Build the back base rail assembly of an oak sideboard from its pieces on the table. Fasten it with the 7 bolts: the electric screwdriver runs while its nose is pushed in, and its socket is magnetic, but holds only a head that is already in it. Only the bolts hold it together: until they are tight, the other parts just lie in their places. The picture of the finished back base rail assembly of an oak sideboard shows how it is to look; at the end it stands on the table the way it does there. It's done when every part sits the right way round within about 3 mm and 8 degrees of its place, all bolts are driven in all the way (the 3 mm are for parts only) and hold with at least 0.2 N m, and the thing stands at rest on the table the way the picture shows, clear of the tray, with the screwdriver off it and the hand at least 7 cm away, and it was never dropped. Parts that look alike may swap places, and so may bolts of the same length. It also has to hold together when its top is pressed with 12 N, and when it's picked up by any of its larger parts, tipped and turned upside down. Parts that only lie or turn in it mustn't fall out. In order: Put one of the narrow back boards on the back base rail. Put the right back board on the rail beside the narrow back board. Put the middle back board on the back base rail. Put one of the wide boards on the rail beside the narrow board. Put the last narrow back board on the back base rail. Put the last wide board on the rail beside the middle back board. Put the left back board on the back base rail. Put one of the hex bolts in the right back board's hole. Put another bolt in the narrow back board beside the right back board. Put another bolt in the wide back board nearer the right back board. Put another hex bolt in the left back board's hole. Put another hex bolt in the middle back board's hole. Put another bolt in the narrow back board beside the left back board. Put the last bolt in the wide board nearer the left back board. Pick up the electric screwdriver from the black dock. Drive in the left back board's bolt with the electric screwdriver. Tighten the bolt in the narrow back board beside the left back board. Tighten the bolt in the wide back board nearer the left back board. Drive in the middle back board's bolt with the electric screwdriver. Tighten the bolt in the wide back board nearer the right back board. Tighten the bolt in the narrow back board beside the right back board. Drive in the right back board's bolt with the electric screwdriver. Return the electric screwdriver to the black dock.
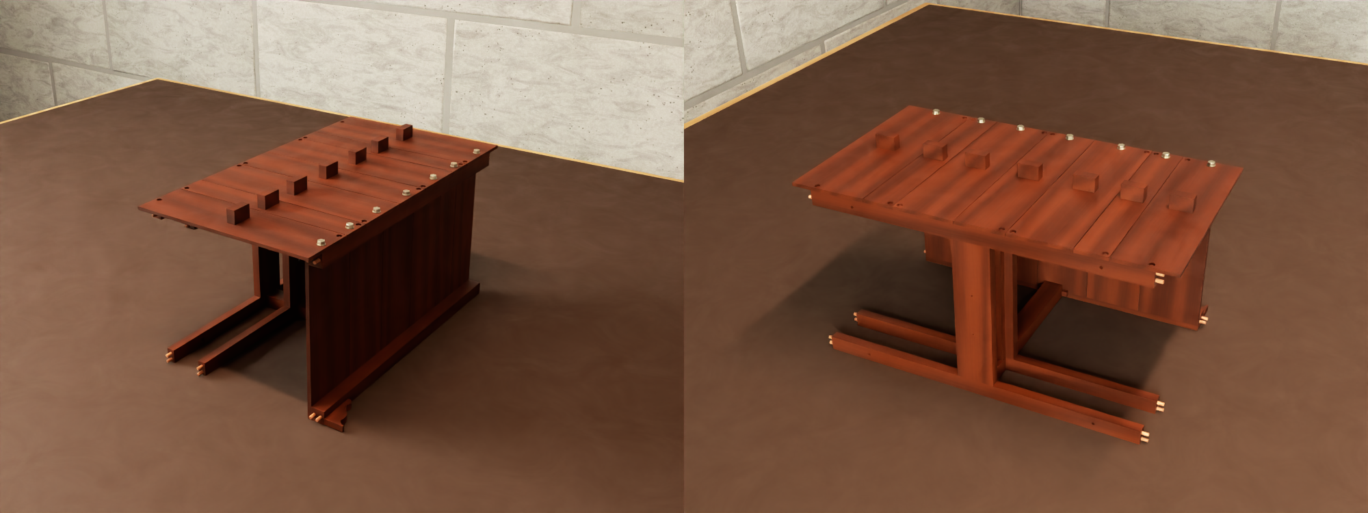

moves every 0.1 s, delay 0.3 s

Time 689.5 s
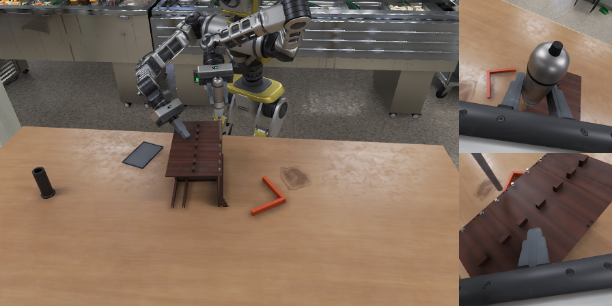C538 R464681508560566455440500420000e416661601 L493644495512557418401501486034e552585529

hold
hold
hold
hold
L500499500
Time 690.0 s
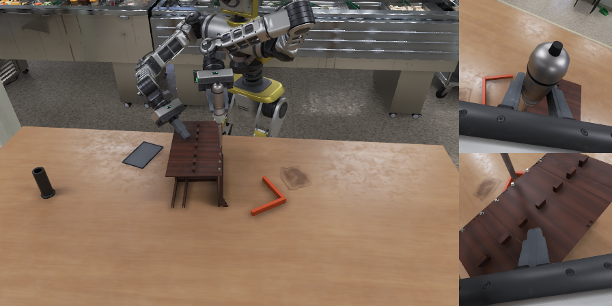C538 R464681508560566455440500420000e416661601 L493645489512557418401501486034e553587526

hold
hold
L500500500
hold
hold
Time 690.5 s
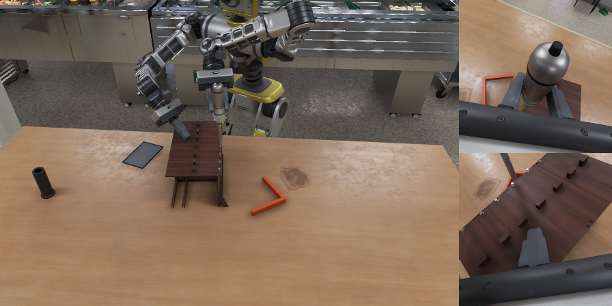C538 R464681508560566455440500420000e416661601 L493644489512557418401501486034e553587526

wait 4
L499500501
L499502505
L499504508
L499504506
L499505502
L499505500
L500506500501500500500
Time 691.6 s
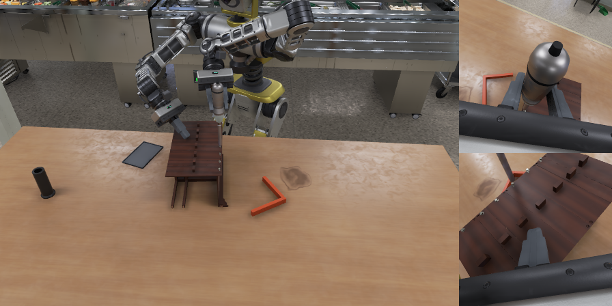C538 R464681508560566455440500420000e416661601 L493646492511557418401500486034e552587526

L500508500
L500509500
hold
hold
L499505499
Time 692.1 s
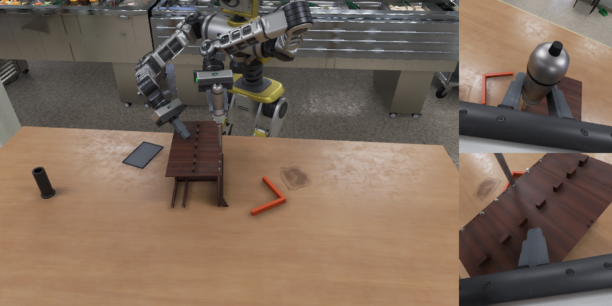C538 R464681508560566455440499420000e417661601 L493647492512556418401500486034e551588526

hold
hold
hold
hold
hold
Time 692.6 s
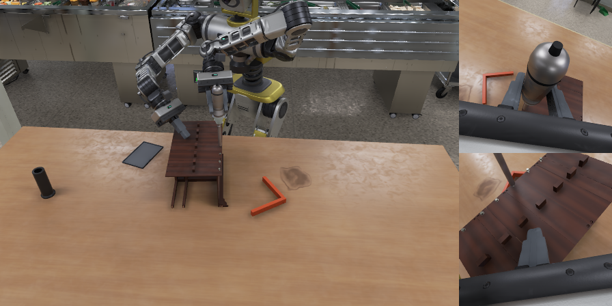C538 R464681508560566455440499420000e417661601 L493648492512556418401501486034e551588526

hold
hold
hold
hold
hold
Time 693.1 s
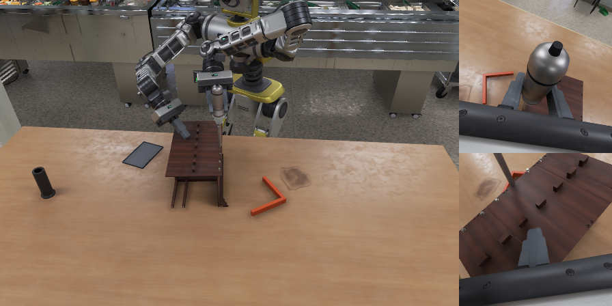C538 R464681508560566455440499420000e416661601 L493648492512556418401501486034e551588526

L500505499
hold
hold
hold
L500506500
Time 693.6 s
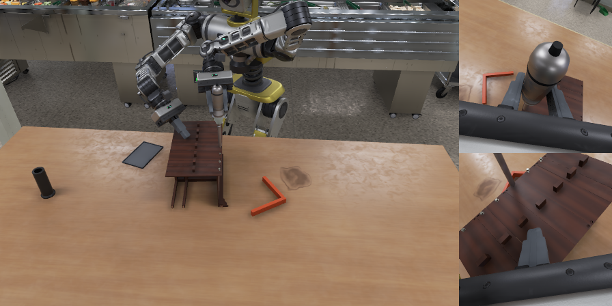C538 R464681508560566455440500420000e416661601 L493648492512556418401501486034e551588526

hold
hold
hold
L499506499
hold
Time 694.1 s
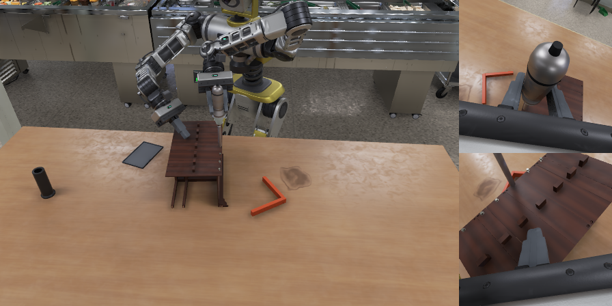C538 R464681508560566455440500420000e416661601 L493648492512556418401500486034e551588526

L500505499
L500505499
hold
L500506499
hold
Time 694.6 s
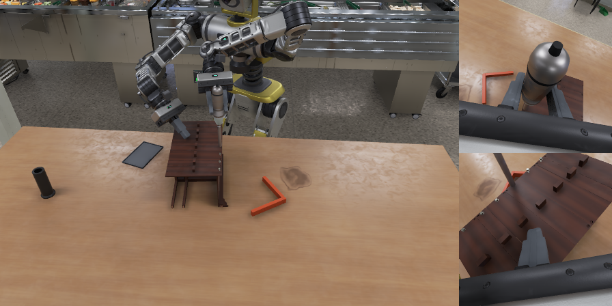C538 R464681508560566455440500420000e416661601 L493648492512556418401501486034e551588526

hold
hold
L500506499
hold
hold
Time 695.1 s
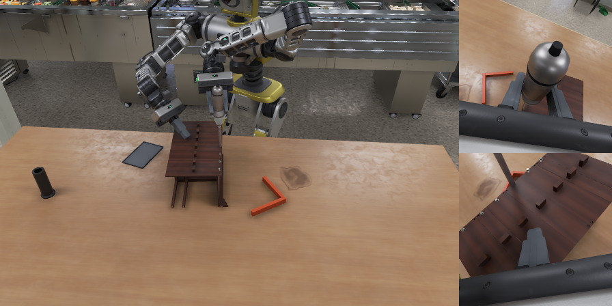C538 R464681508560566455440500420000e416661601 L493648492512556418401500486034e551588526

hold
hold
hold
L500506500
hold
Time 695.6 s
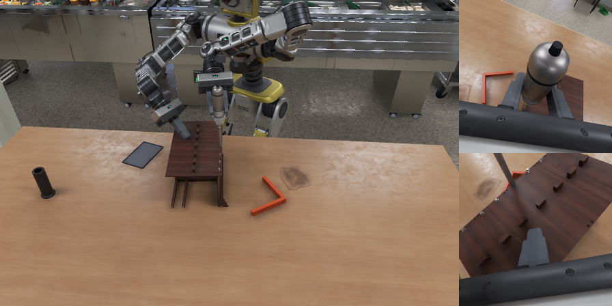C538 R464681508560566455440500420000e416661601 L493648492512556418401500486034e551588526

hold
L499506499
hold
hold
hold
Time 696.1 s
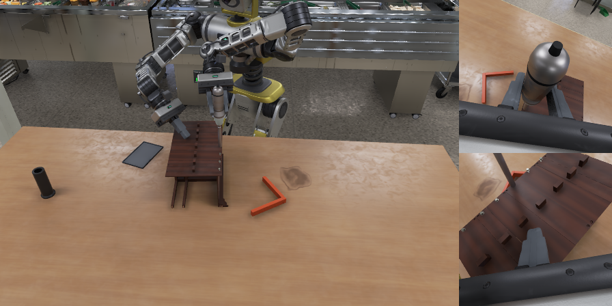C538 R464681508560566455440500420000e416661601 L493649492512556418401500486034e551588526

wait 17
L500505500
L500502500
L500498500
L500495499
L500493499
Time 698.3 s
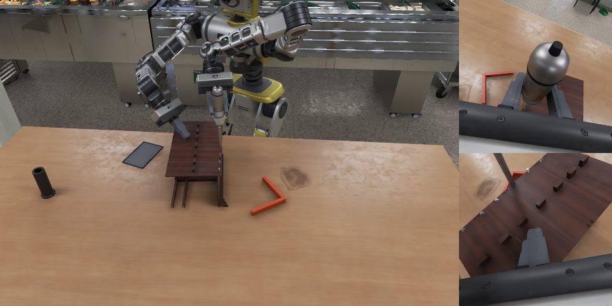C538 R464681508560566455440500420000e416661601 L493648492512556418401500486034e551588526

L500490496
L500491490
L500496480
L501499473e507513491
L501501472
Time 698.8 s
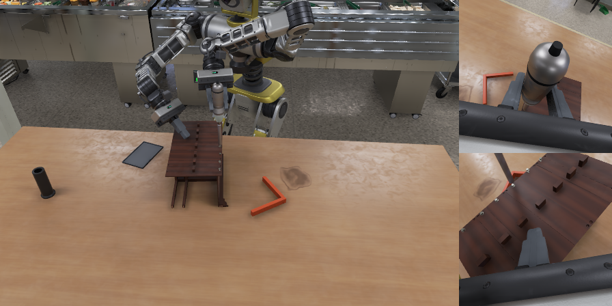C538 R464681508560566455440500420000e416661601 L493645490511557419401500486034e553587526

L501501476
L500500487499500500500
hold
hold
hold
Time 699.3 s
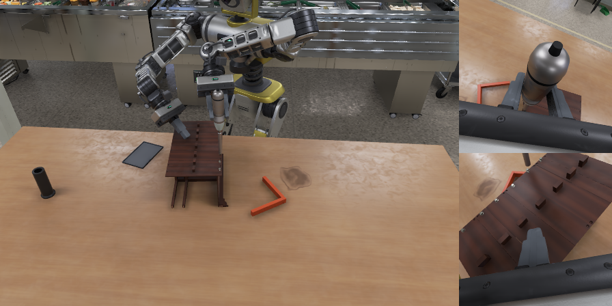C538 R464681507560566455440500420000e416661601 L494645478512557419401500486034e556592523

hold
hold
hold
hold
hold
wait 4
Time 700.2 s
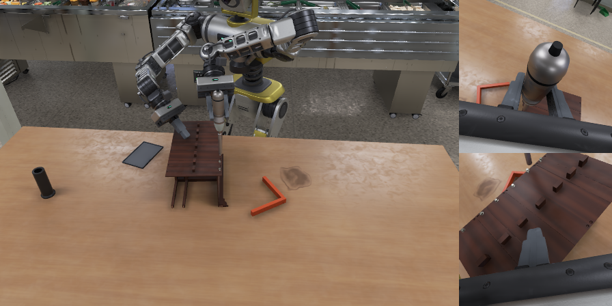C538 R464681508560566455440500420000e416661601 L494645478512557419401500486034e556592523

L499500502
L499502507
L499504508
L499504505
L499504501
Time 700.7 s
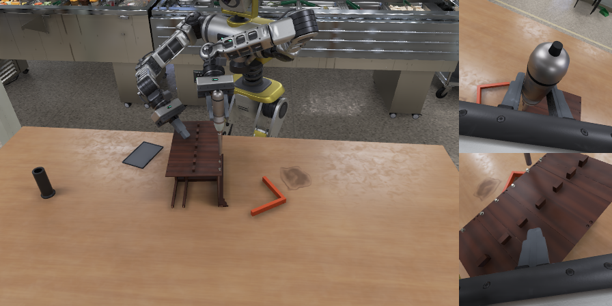C538 R464681507560566455440500420000e416661601 L493645479512557419401500486034e556592523

L500505500
L500507500
L500507500501500500500
L500507500
hold
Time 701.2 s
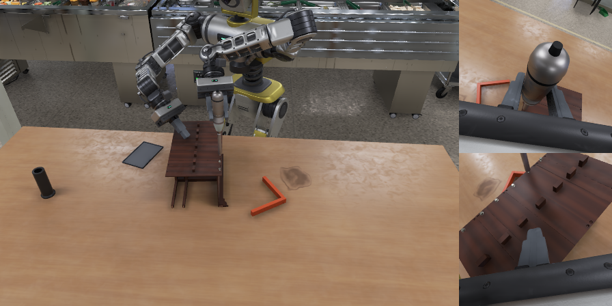C538 R464681508560566455440500420000e416661601 L493647481512556418401500486034e555592523

hold
hold
L500505499
hold
hold
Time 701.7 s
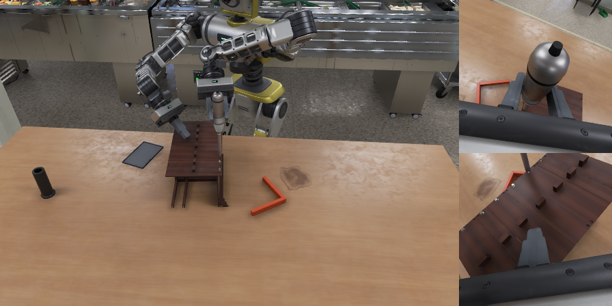C538 R464681508560566455440499420000e416661601 L493647481512556418401500486034e555593522

hold
hold
hold
hold
hold
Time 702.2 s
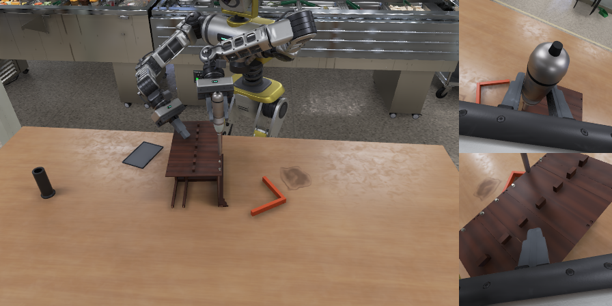C538 R464681508560566455440499420000e416661601 L493647481512556418401500486034e555593522

hold
hold
hold
hold
L500505499
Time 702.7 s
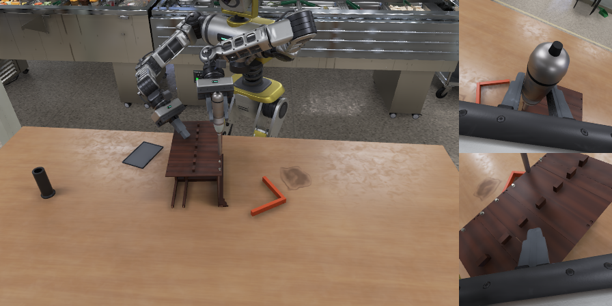C538 R464681508560566455440500420000e416661601 L493648481512556418401500486034e555593522

hold
L500505499
hold
hold
hold
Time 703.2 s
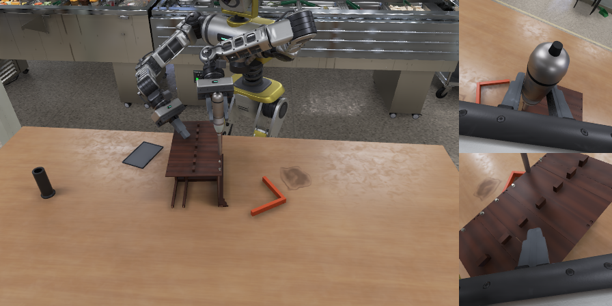C538 R464681508560566455440499420000e416661601 L493648481512556418401500486034e555593522

hold
L500505499
hold
hold
hold
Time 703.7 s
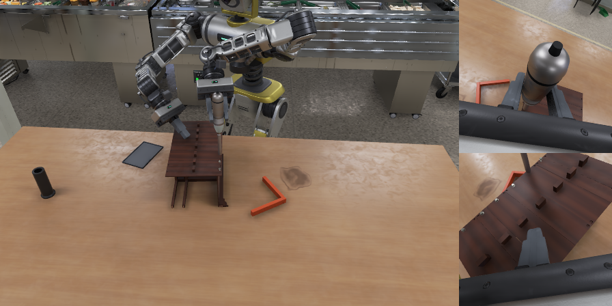C538 R464681508560566455440499420000e416661601 L493648481512556418401500486034e555593522

L500505499e501506496
hold
Le502509495
L500505499
hold
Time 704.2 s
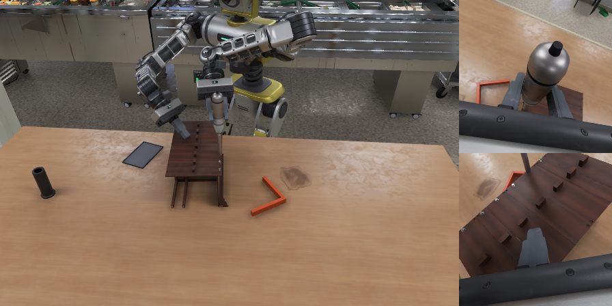C538 R464681508560566455440500420000e416661601 L493648481512556418401500486034e555594521

hold
hold
L500505499
hold
hold
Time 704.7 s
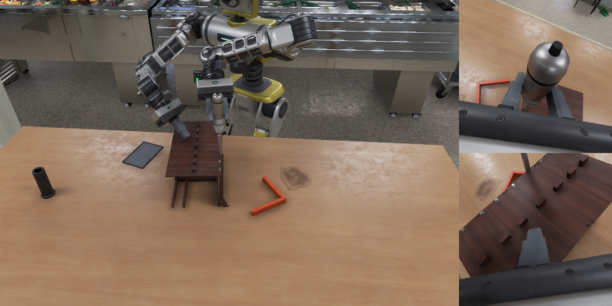C538 R464681508560566455440500420000e416661601 L493648481512556418401500486034e555596521

L499506499
hold
L500505499
hold
hold
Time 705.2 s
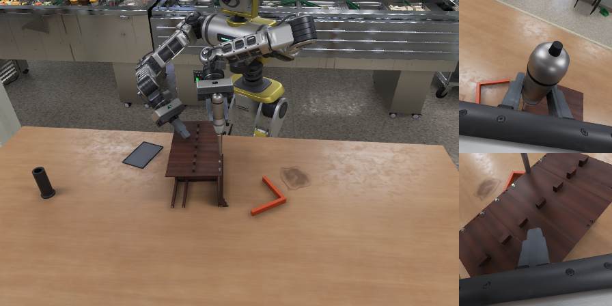C538 R464681508560566455440499420000e416661601 L493648481512556418401500486034e555596521

hold
hold
hold
hold
hold
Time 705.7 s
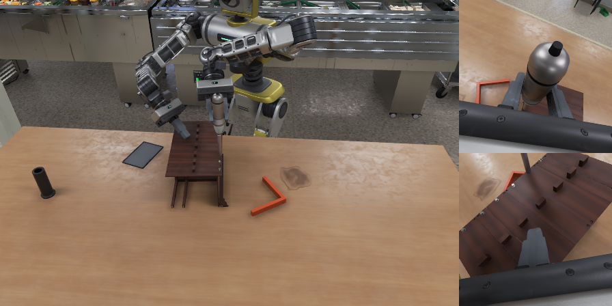C538 R464681508560566455440500420000e416661601 L493648481512556418401500486034e555596521

hold
hold
hold
hold
hold
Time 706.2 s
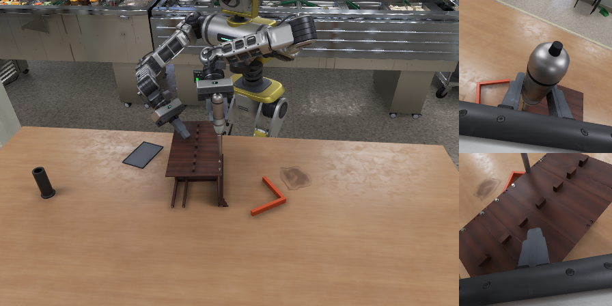C538 R464681508560566455440499420000e416661601 L493648481512556418401500486034e555596521

hold
hold
hold
hold
hold
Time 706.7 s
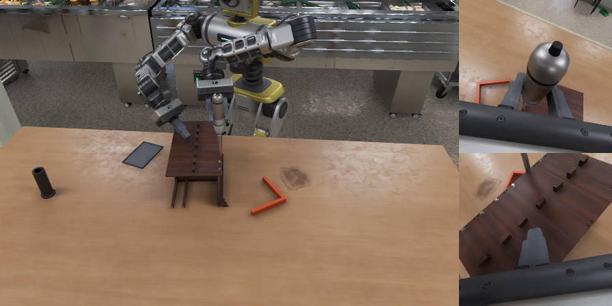C538 R464681508560566455440500420000e416661601 L493648481512556418401500486034e555596521

hold
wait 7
L500504500
L500500500
L500497499
L500494499
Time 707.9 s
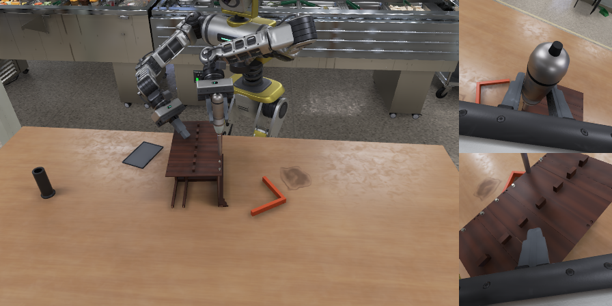C538 R464681508560566455440500420000e416661601 L493648481512556418401500486034e555596521

L500490498
L500488497
L501493490
L501497480
L501499475
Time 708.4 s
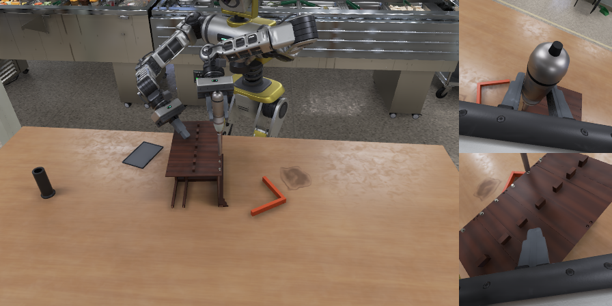C538 R464681508560566455440500420000e416661601 L493645480512557419401500486034e556595521

L500500475
L500500482
hold
hold
hold
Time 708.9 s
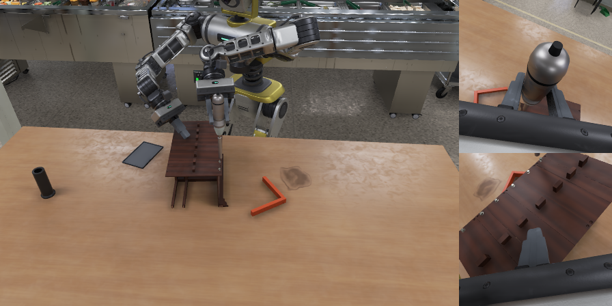C538 R464681507560566455440500420000e416661601 L494644469512557419401500486034e557597520

hold
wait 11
L500501501
L498503505
L498505506
L498505504
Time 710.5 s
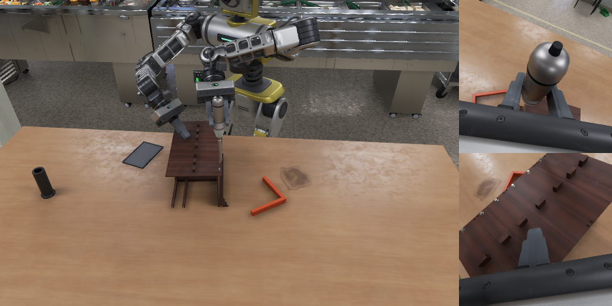C538 R464681508560566455440500420000e416661601 L494644469512557419401500486034e557597520

L499505501
L499505500
L499506500
L500508500
L500508500
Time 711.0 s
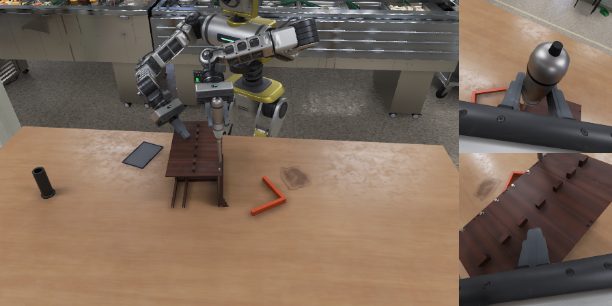C538 R464681508560566455440500420000e416661601 L493646471512557418401500486034e556598520

L500508500
hold
hold
L500505499
hold
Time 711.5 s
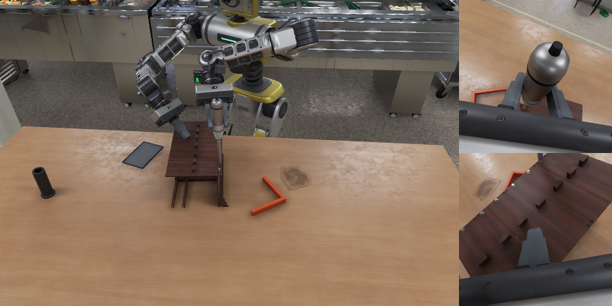C538 R464681508560566455440499420000e416661601 L493647471512556418401500486034e556598519

hold
hold
hold
hold
hold
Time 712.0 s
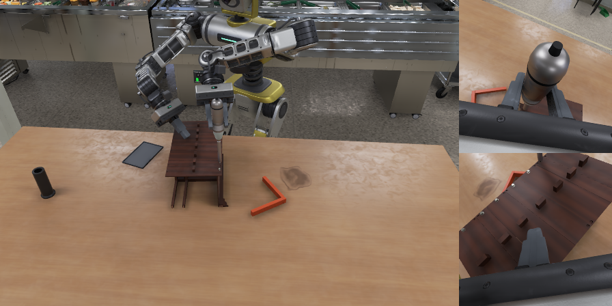C538 R464681508560566455440499420000e416661601 L493647471512556418401501486034e556598519

hold
hold
hold
L499505499
hold
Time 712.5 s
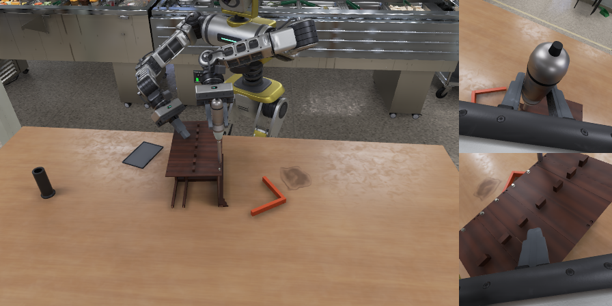C538 R464681508560566455440499420000e416661601 L493648471512556418401501486034e556598519

hold
hold
L499505499
hold
hold
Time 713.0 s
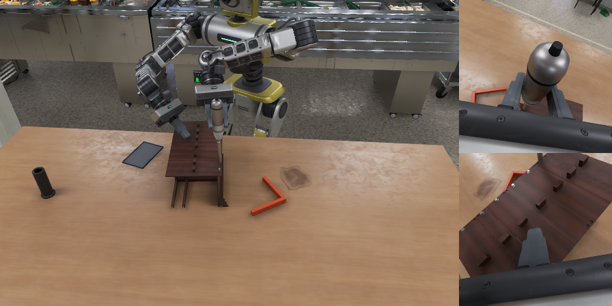C538 R464681508560566455440500420000e416661601 L493648471512556418401501486034e556598519

L500505499
hold
L500505498
hold
hold
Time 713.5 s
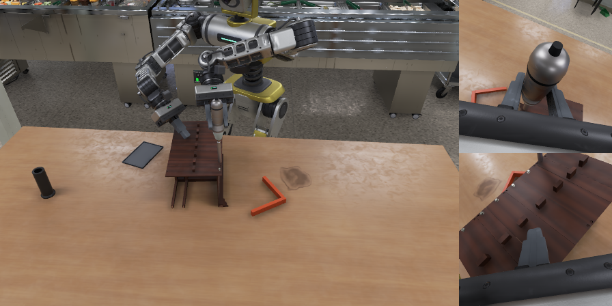C538 R464681508560566455440500420000e416661601 L493648471512556418401501486034e556598519

L500505499
L500506499
hold
hold
hold
